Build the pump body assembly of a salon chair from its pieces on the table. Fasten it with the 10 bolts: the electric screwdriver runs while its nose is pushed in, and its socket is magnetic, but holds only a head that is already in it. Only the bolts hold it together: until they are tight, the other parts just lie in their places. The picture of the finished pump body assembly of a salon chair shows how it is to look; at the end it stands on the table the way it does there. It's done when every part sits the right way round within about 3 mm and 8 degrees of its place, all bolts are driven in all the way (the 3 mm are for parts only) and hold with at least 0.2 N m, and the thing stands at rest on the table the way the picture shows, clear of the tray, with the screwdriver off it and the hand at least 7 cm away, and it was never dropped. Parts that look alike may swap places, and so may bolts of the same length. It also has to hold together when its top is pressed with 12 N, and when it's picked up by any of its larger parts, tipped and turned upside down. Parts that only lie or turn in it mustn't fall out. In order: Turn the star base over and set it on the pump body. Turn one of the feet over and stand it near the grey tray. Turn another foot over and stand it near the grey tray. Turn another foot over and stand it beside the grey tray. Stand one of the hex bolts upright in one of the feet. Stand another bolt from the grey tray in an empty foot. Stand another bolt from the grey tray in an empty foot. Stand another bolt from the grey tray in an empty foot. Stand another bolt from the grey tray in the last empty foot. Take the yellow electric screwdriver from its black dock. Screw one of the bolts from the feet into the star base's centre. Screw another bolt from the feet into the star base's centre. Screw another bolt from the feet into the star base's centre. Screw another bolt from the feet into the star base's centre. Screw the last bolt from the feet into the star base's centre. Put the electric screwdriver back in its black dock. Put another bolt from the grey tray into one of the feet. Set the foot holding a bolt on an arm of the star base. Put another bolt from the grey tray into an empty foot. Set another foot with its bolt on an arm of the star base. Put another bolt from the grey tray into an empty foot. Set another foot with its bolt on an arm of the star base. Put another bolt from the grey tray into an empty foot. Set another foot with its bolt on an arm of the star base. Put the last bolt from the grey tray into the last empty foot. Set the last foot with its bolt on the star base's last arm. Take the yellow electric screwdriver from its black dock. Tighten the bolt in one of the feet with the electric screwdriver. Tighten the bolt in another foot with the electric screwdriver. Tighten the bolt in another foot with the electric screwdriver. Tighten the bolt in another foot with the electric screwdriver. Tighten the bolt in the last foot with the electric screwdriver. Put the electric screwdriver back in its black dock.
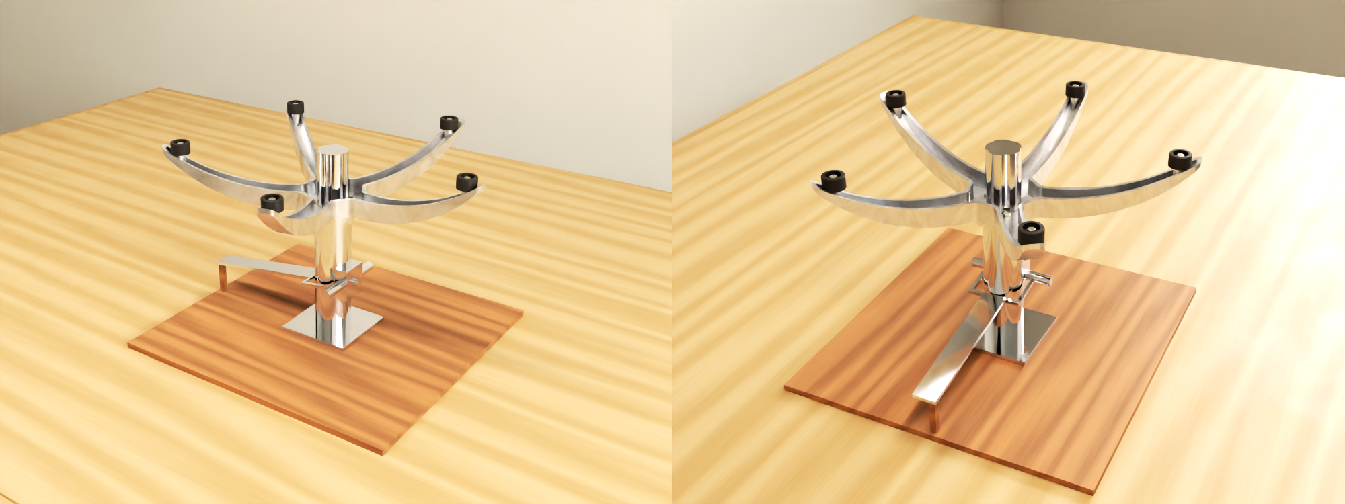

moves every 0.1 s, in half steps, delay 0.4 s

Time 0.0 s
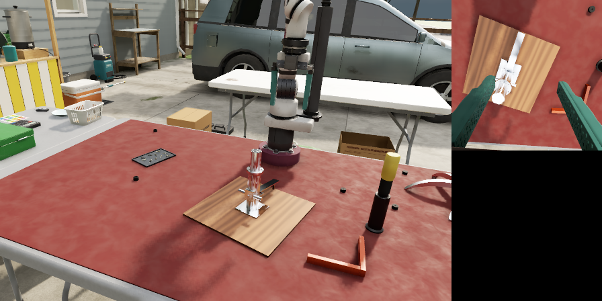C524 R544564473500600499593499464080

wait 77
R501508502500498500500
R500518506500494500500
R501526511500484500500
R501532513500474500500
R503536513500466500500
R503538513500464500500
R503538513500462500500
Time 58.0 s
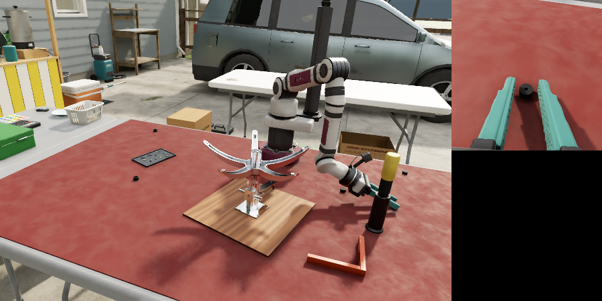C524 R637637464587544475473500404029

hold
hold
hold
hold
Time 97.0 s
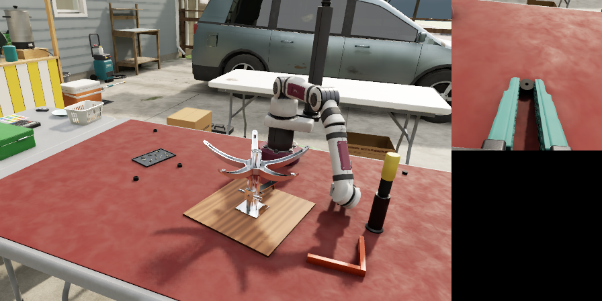C524 R602639488533543584593500463018

R494400492499510518500
R483396494500514525500
R471400499499518529500
R458414504499522529500
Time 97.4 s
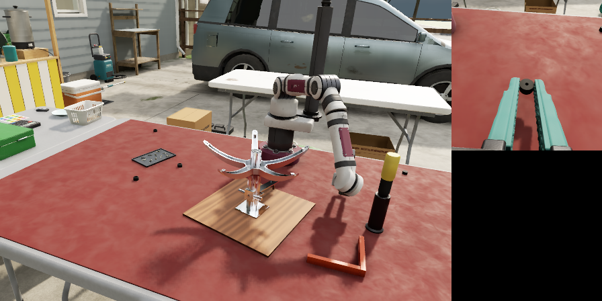C524 R602629487534546582592503461018

R449428506500522531500
R440444508502522533500
R433458512502522533500
R430468515500524531500
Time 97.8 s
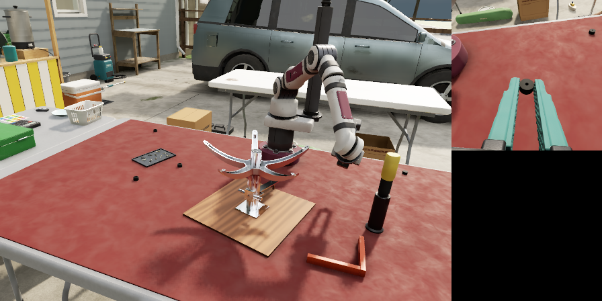C524 R598608486534554577585517450018

R430474515500524531500
R428478517502524532500
R427482519502524532500
R428486523502524532500
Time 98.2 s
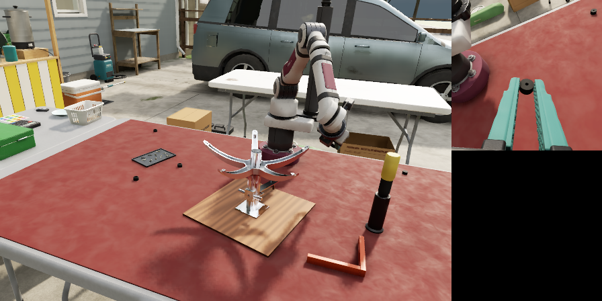C524 R586597489534562570569534436018

R432490526502524532500
R431492528502526532500
R433494528502526532500
R435496529505526530500
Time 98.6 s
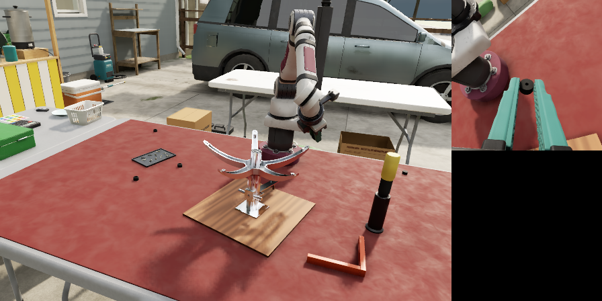C524 R573593492533568565550546427018

R438496532505528530500
R438498534505528530500
R440500534505528530500
R442502535505528528500
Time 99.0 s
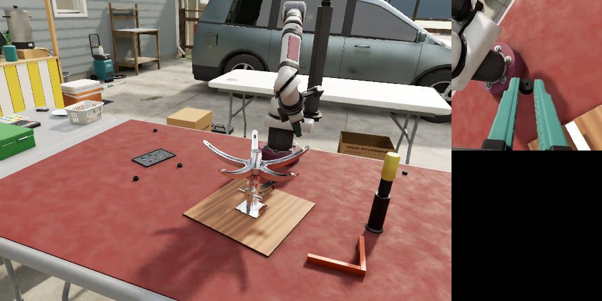C524 R560591498530574560525554420018

R444504535505528528500
R446504536505528528500
R446506536505528528500
R446510536505530528500
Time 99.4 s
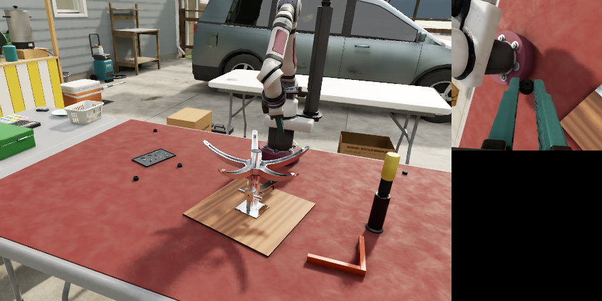C524 R548590504527578556497559419018

R446512536505530528500
R446514536505530528500
R446518534505530528500
R444522533506530526500
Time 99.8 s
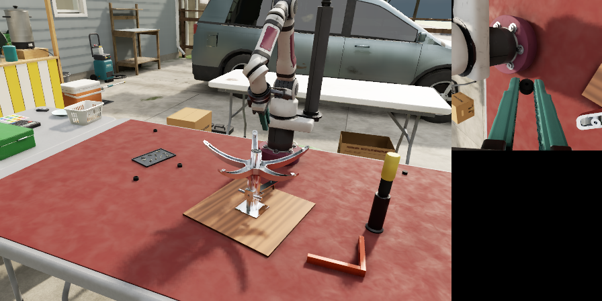C524 R537591512523581553470558424018

R444524533506528526500
R442526533505528528500
R440530532505530528500
R436534531504530526500
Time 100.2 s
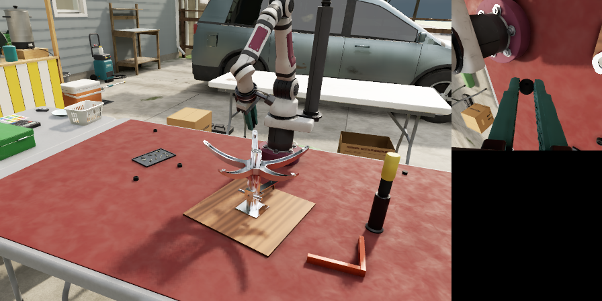C524 R525594520519584551441552438018

R434536531504530526500
R432540530503530528500
R430544532501530527500
R426550533499530527500
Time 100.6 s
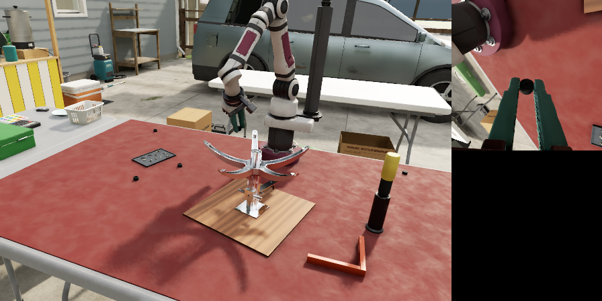C524 R515599526516585551423543452018

R421554534499530529500
R419558535499530529500
R417562535498530526500
R421564536498528524500
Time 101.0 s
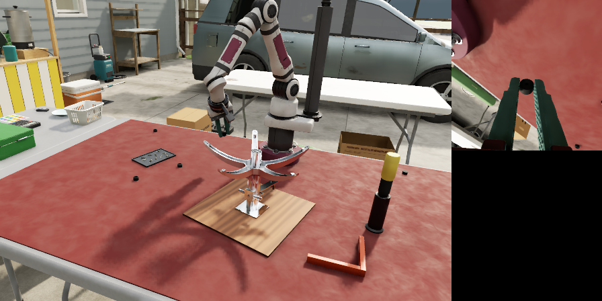C524 R500609533512586549407527475018

R430562534497522522500
R446556528498516518500
R462550519497512514500
R479540511
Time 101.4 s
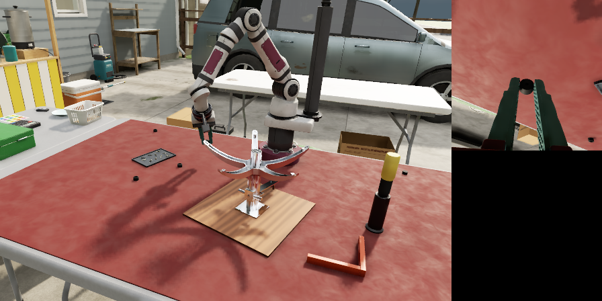C524 R486620539508588547401513494018

R491530504499502504500
R496518501
hold
R500502500
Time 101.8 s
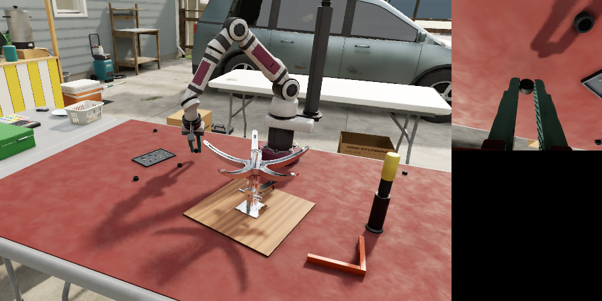C524 R475631545505590544400502507018

hold
hold
hold
hold
hold
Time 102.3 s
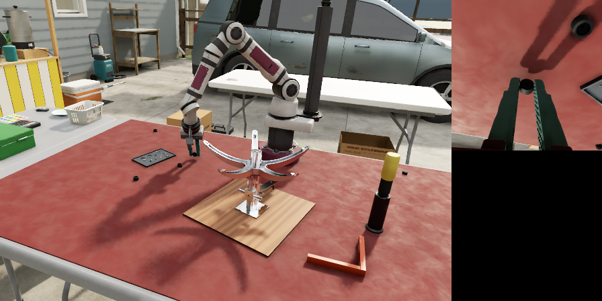C524 R474636545503590544400500508018

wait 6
R500504500
R500510500
R500512500
R500512500
R500510500500500502500
R500508500500500502514
R500504500500500500508
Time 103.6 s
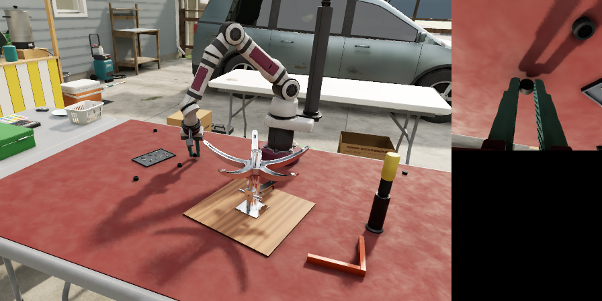C524 R474637545504590544400500508018

hold
hold
hold
hold
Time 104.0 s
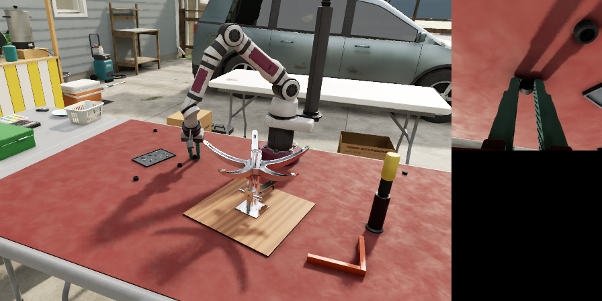C524 R474638545503590544400499508018

hold
R500498500494500500500
R500496500485500502500
R500496500475500502500
